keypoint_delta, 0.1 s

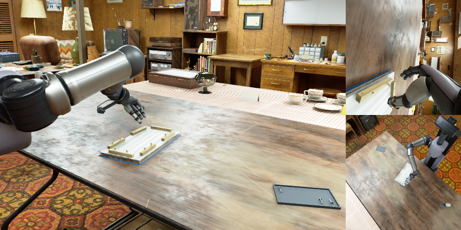R -122 372 1248, 61 79 -4, 6 0 100, 55, tips 13 5 105, 20 72 105, 5 74 105, -8 34 55. Base. Camera 438, 0 27 96, 100 -1 0

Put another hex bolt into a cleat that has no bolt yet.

R489499483526486549504485509t499510500i500492500m500489500r500500500 B500500500
